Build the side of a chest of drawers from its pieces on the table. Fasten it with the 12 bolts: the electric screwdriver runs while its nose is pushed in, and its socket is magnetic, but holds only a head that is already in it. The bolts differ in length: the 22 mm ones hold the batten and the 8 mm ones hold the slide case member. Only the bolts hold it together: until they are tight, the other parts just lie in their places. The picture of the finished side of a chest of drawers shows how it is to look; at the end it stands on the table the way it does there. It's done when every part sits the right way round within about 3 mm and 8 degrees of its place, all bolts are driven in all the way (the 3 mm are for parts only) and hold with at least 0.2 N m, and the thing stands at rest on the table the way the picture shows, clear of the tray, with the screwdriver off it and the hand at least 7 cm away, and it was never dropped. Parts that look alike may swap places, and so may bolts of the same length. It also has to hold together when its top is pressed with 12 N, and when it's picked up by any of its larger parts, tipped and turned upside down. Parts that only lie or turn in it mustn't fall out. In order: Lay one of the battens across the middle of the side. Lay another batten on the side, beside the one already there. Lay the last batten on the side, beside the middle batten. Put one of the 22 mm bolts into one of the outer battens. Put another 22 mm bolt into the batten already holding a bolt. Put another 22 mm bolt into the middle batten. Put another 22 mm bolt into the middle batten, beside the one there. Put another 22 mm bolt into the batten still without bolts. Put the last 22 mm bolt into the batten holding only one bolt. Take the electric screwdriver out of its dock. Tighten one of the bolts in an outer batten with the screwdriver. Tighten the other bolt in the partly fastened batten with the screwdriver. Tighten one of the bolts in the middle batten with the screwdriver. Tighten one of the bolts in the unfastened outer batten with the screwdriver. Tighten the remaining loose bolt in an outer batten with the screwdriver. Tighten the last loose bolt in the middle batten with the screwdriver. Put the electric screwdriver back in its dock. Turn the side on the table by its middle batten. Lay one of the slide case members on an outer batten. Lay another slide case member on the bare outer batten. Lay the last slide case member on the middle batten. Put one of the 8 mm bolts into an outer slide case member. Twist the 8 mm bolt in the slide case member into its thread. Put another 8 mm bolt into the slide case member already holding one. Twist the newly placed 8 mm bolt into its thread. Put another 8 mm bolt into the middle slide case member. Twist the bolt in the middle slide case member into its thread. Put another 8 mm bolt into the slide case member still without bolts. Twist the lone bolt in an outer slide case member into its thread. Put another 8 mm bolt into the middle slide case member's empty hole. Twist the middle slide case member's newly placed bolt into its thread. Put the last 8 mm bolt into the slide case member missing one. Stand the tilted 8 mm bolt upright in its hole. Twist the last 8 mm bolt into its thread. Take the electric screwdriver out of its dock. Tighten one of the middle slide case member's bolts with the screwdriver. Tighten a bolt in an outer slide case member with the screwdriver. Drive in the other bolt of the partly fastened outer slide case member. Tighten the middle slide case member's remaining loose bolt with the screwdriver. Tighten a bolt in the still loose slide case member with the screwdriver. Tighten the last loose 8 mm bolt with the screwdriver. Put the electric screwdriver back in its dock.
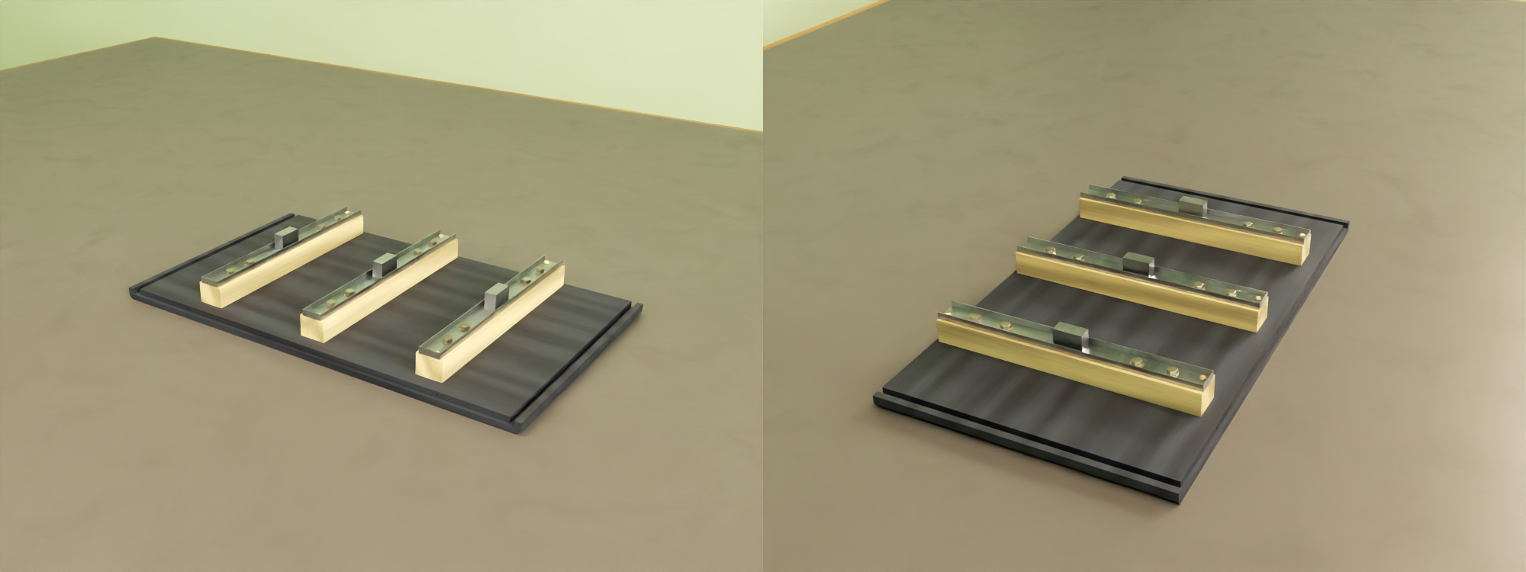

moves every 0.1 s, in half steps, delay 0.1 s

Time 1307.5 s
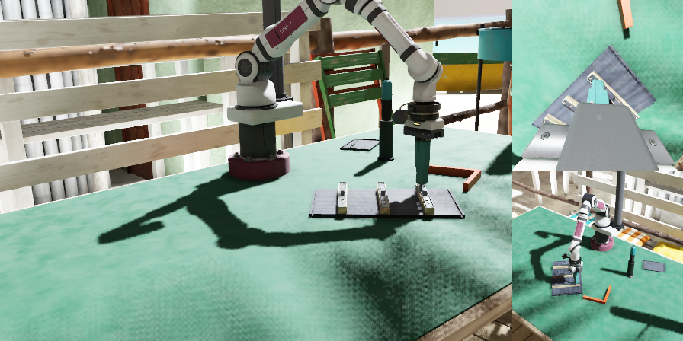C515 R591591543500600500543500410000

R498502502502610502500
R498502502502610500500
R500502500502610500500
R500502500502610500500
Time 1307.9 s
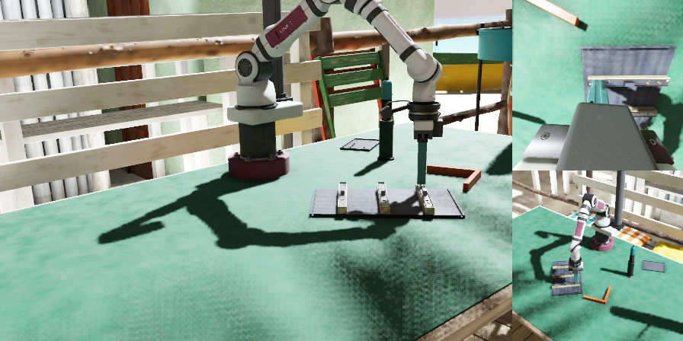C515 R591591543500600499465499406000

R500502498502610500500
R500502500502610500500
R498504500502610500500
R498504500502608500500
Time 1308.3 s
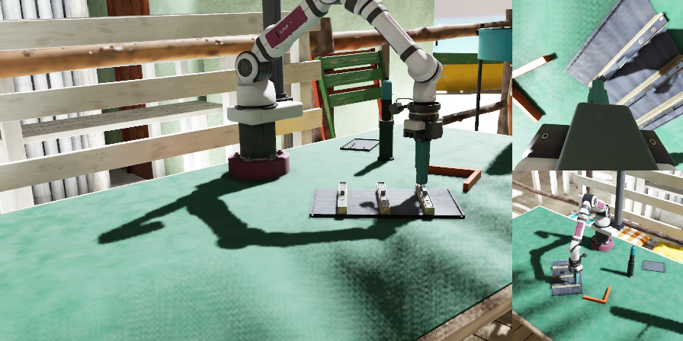C515 R591591543500600500408500462000

R498504500502608500500
R498504502500610500500
R498504502500610502500
R498504502502608500500
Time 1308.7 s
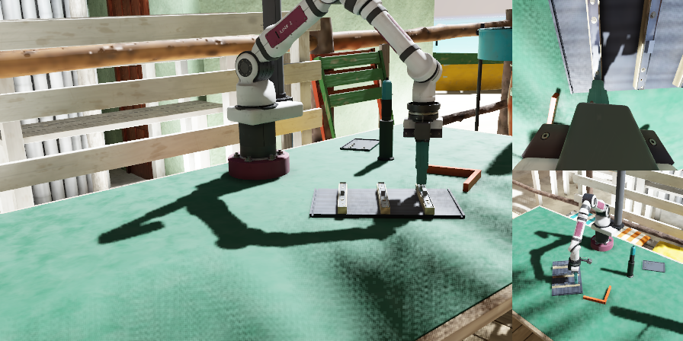C515 R591591543500600499405500531000

R498504502502608500500
R498504502502610500500
R498502502502610500500
R498502502502610500500
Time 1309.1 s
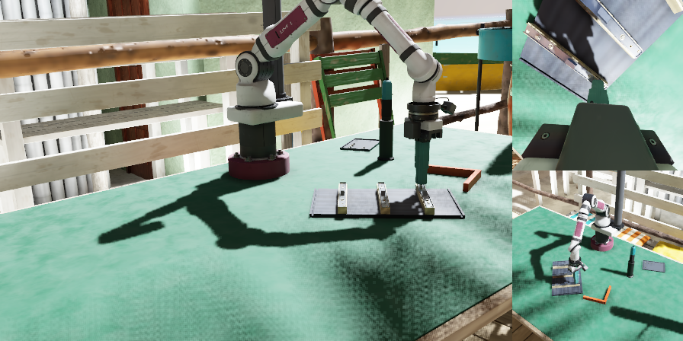C515 R590591543500600500466500594000

R498502502500608500500
R498504502500604500500
R500504500500568500500
R500504500502526500500
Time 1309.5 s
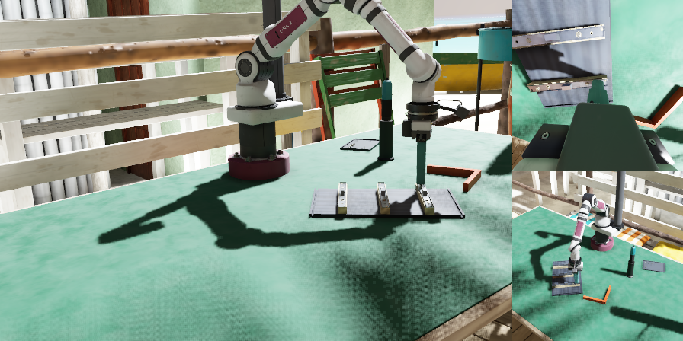C515 R590591543500600500541500591000

hold
R498502500500500500500
hold
R500504500
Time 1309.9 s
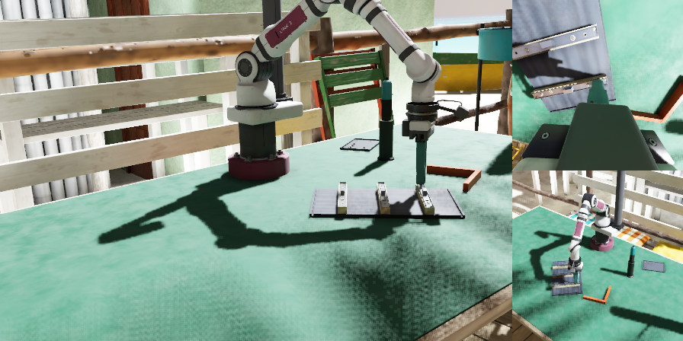C515 R590591543500600500546500589000

hold
hold
hold
hold
hold
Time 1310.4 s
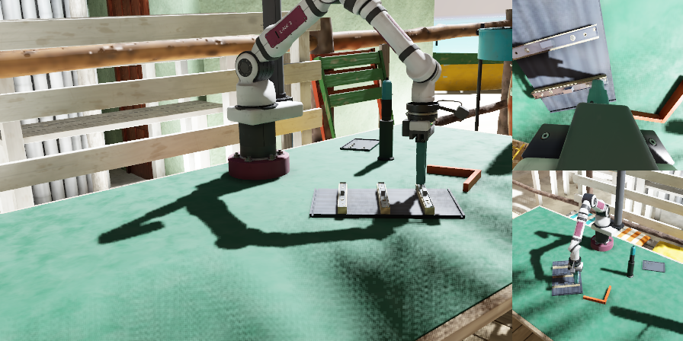C515 R590591543500600500546500589000

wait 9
R500502502
R500500502
R502498502
R502496500
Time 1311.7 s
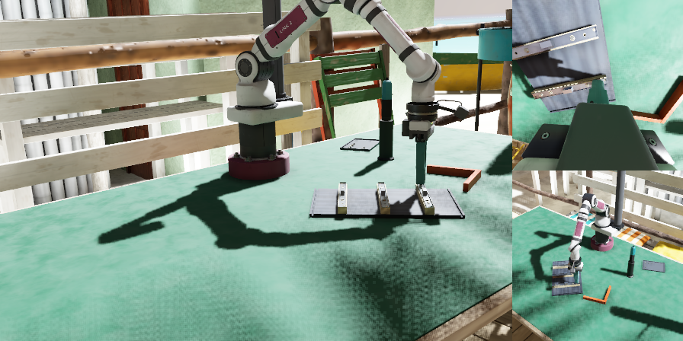C515 R590591543500600500546500589000

R502496500500478500500
R502498500500438500500
R500498500500406500500
R500500500498394500500
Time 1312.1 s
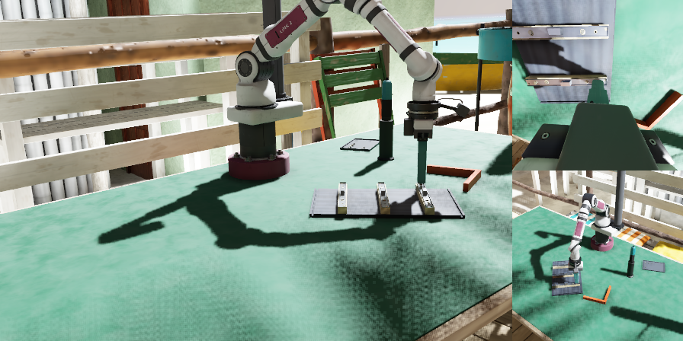C515 R591590543500600500526500596000

R500500500498392500500
R500500500500392500500
R500500498500392500500
R500500500498392500500
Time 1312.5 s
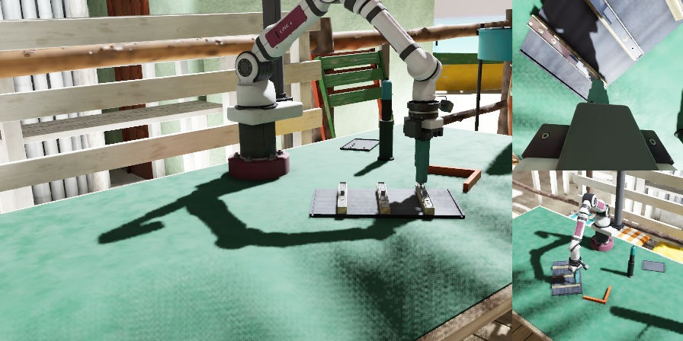C515 R591590543500600500441500581000

R500500500498392500500
R500500500500392502500
R500500500500392502500
R500500502500390500500
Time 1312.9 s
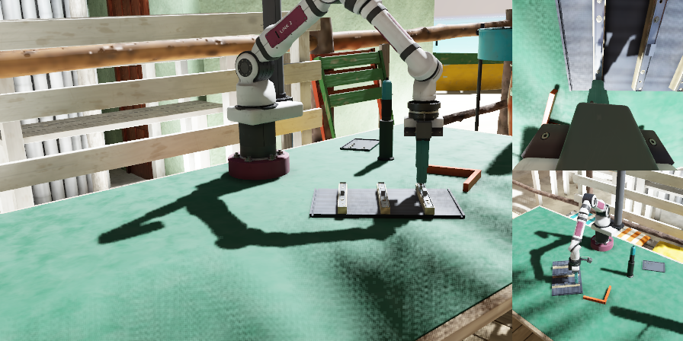C515 R591590543500600500401500514000

R500500500500392500500
R500500500498392500500
R500500500498392500500
R500500500500392500500
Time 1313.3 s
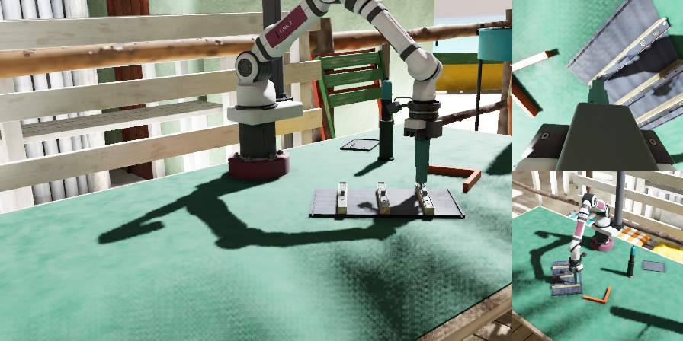C515 R591590543500600499421500438000

R500500500500392500500
R500500500498392500500
R500500500498412500500
R500502500500454500500
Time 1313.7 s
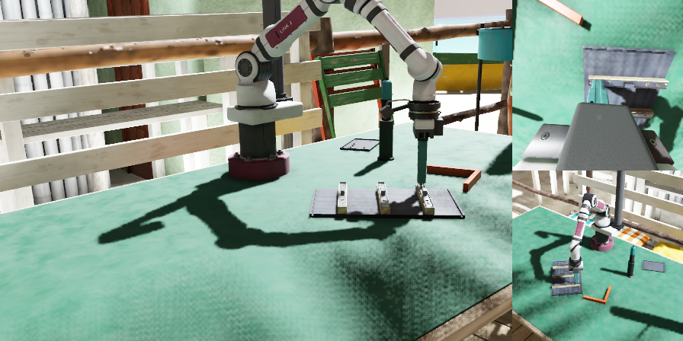C515 R591590543500600500488500401000

R500504500
R500506500
hold
R500502500500500500500
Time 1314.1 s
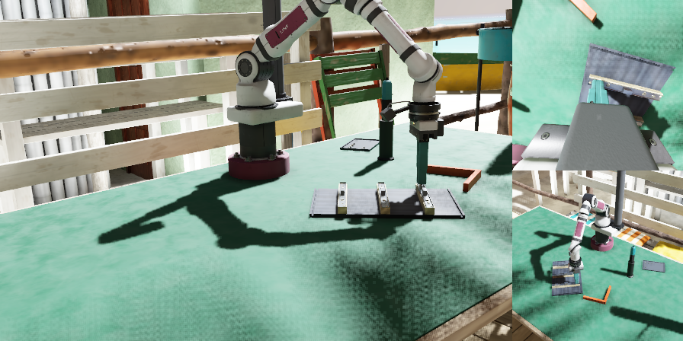C515 R591591543500600500500500400000

R500502500500520500500
R500502500500562500500
R500502500500596500500
R500502502502608500500
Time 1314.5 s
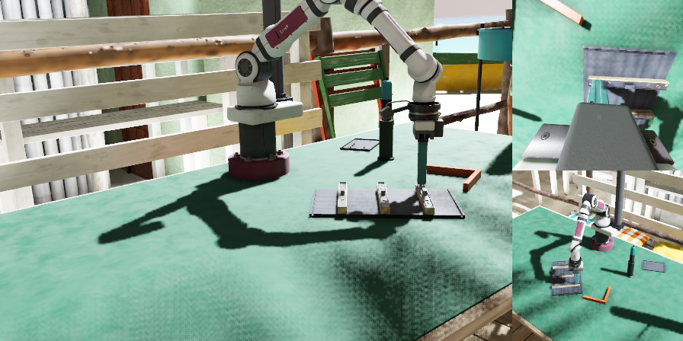C515 R591591543500600499471500404000

R500502502502610500500
R498502500502610500500
R498502500502610500500
R498502500502610500500
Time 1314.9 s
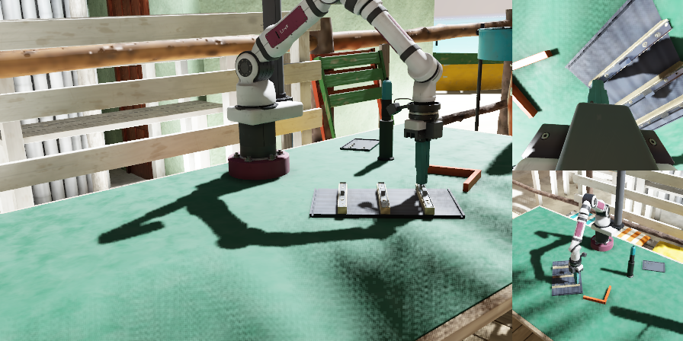C515 R591591543500600500411500454000

R498502502500610500500
R498502502500610500500
R500502500502610500500
R500502500502608500500
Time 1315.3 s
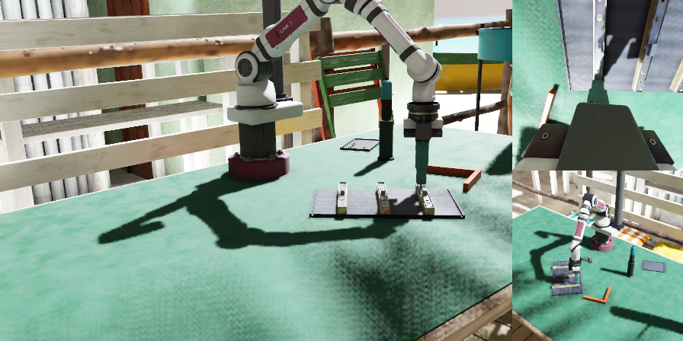C515 R591591543500600499405500533000

R500502500502608500500
R500502500502608500500
R500502500502608500500
R500502500500608500500
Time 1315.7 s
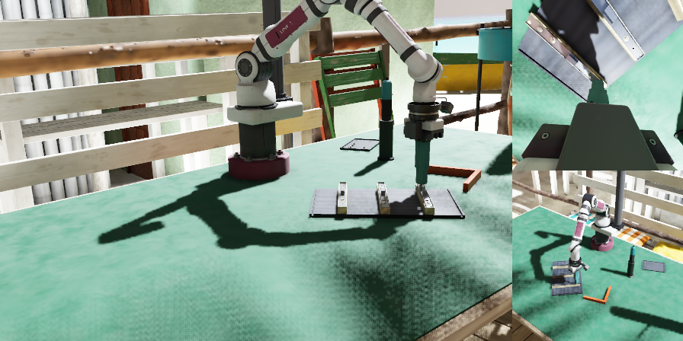C515 R591591543500600500458500591000

R500504500500608500500
R500504500500608500500
R498504500500588500500
R498504502500546500500
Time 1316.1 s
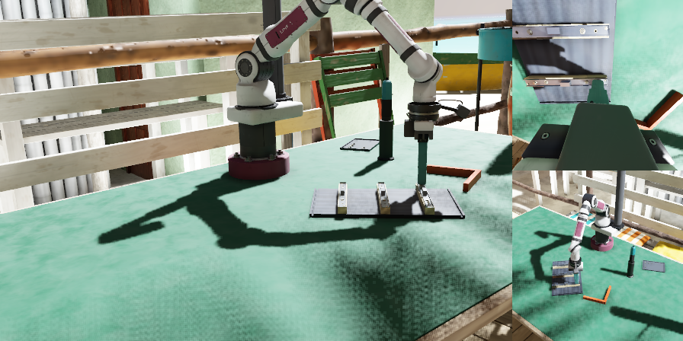C515 R591591543500600500534500594000

hold
hold
hold
hold
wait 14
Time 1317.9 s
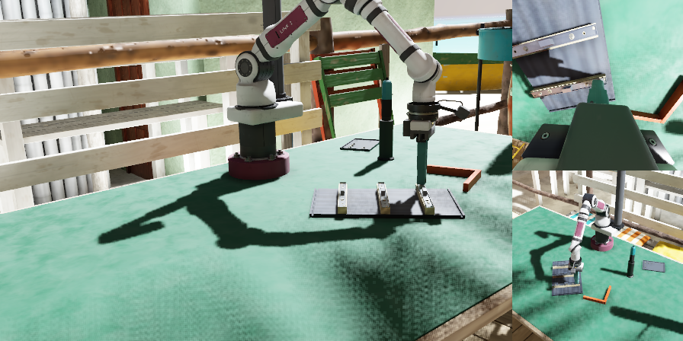C515 R591591543500600500546500589000

hold
hold
hold
hold
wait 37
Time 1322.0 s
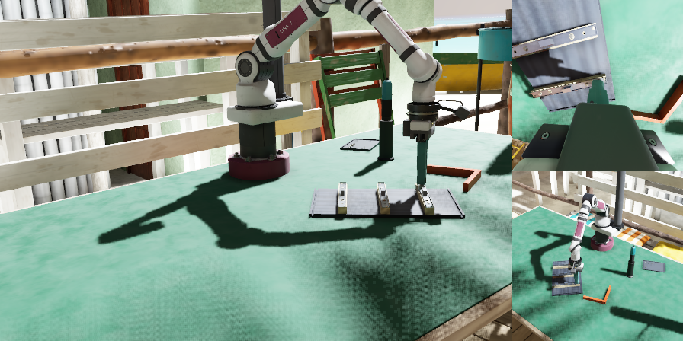C515 R591591543500600500546500589000

R500502500
R500496500
R500486500
R500472500
R505460510500486500514
R518456534500456498507
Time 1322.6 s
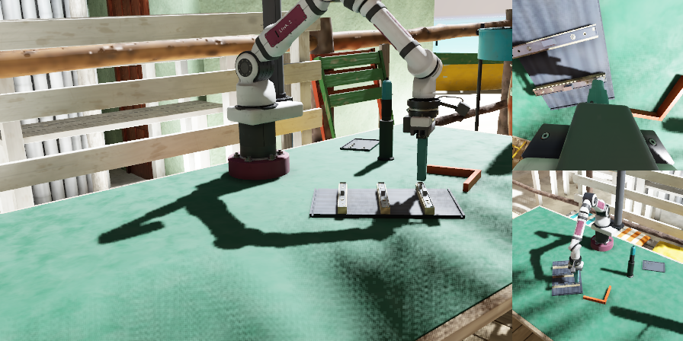C515 R591589543500600500545500589000

R530458559500428498510
R540462574498410496500
R543464584498400496507
R542464588498396496500
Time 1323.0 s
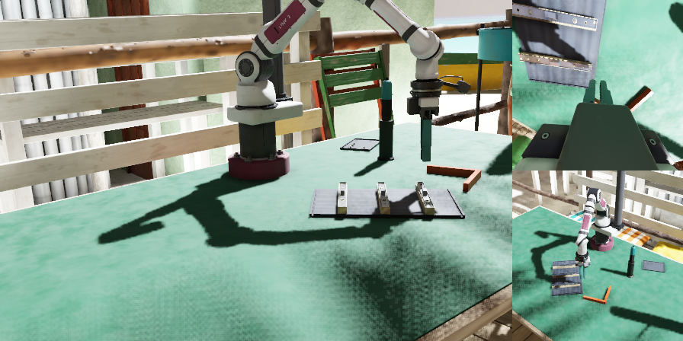C515 R596579554502600499501501600010

R538466592497396494500
R532470593499396494500
R528472594498396496500
R524476596497396494500
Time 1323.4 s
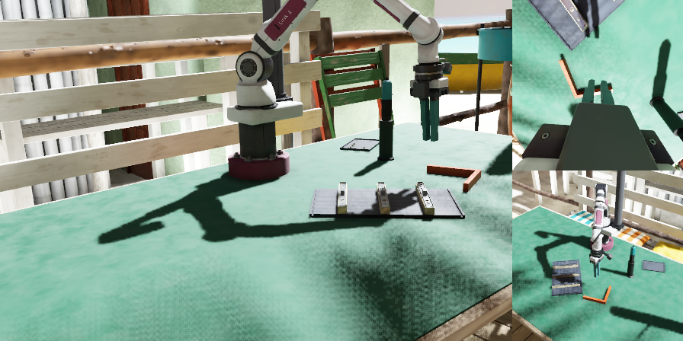C515 R604572573506600499431505573011

R520478596497396494500
R514478597495396494500
R508480598495396494500
R502482598495396494500
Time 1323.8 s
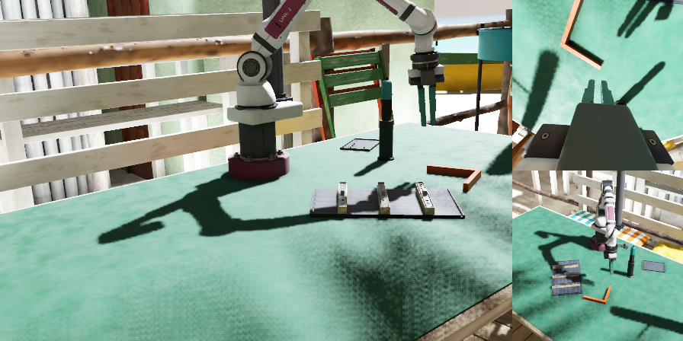C515 R609567593509600501401509505011

R499486599495396494500
R494490597496396496500
R490494598496396496500
R486498598495396494500
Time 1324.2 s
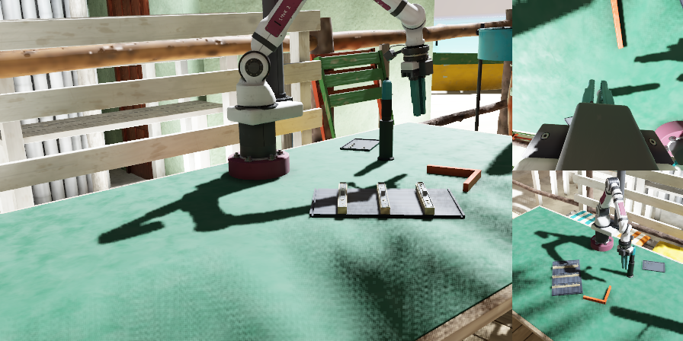C515 R608563614510599504426511434011

R482500596495396494500
R478504593496396496500
R474506591496396496500
R470510592498396496500
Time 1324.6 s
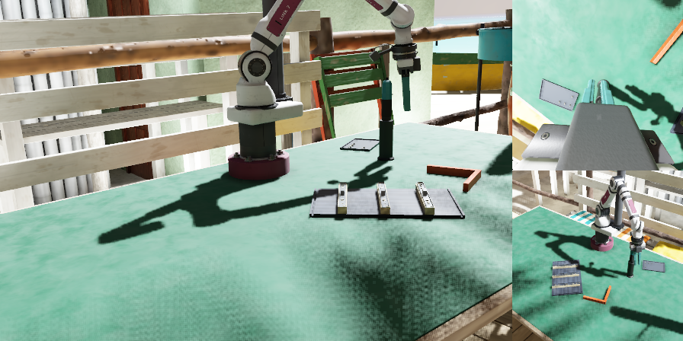C515 R605563634509599507492508401011

R465512590498396496500
R463514588498396496500
R459514585500396496500
R454518581500396498500
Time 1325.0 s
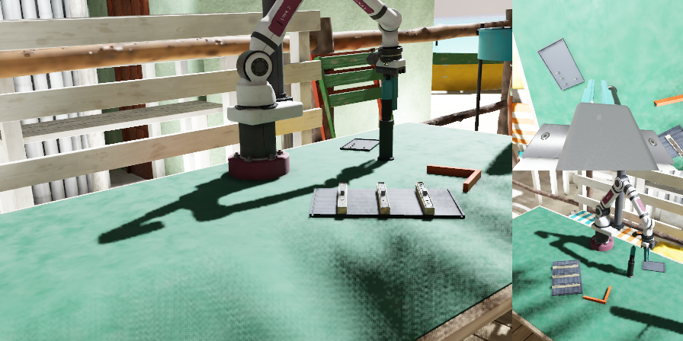C515 R598566653505599509563504423011

R452522580500396498500
R448526578502396498500
R444528574502396498500
R441530569502396498500
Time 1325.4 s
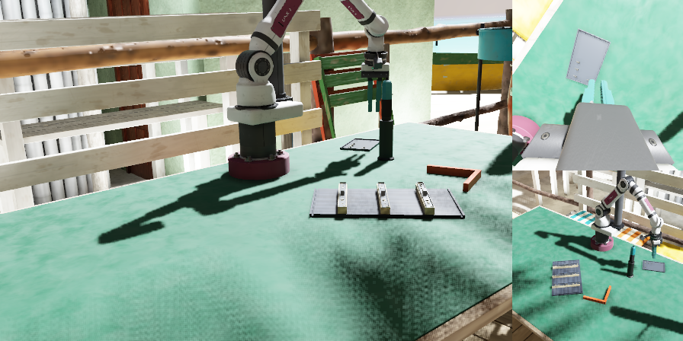C515 R588570669499600510599502488011

R441530565504396500500
R438530561504398502500
R443530548504404502500
R458534521506420501500
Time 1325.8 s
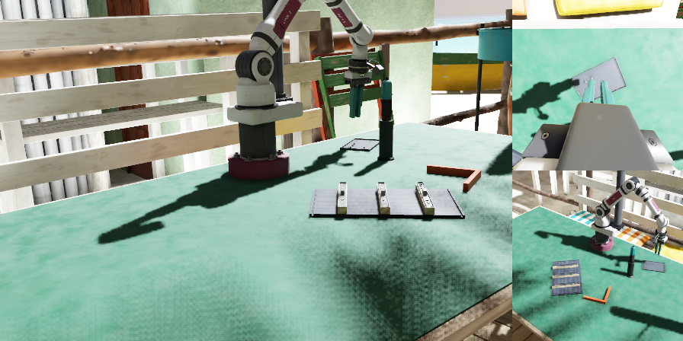C515 R575576683492599507580502560011

R481540488506444501500
R507542453504468500500
R523542431502488500500
R525544431500496500500
